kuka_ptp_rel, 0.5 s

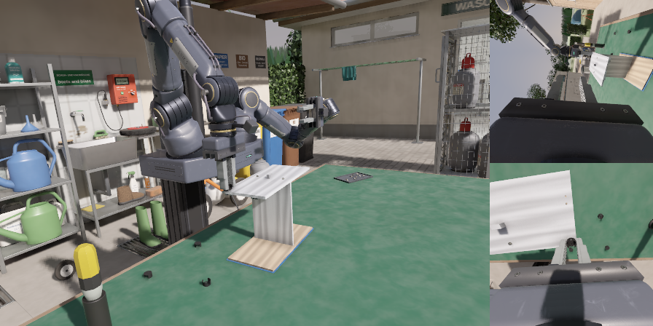R joints 9 26 -12 107 -20 43 -9, 419 -344 212, 0 0 -100, 6 -100 0, 19. L joints 72 107 101 113 135 -63 -148, 402 94 335, 1 -100 0, 0 0 -100, 32. Torso joints 596. Base. Camera 929 -908 436, -61 76 -23, 79 61 -7

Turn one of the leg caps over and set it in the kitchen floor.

R: PTP_REL {A1 0.20, A2 0.40, A3 -0.02, A4 -0.05, A5 0.00, A6 -0.40, A7 -0.08}
R: GRIP(0.0)
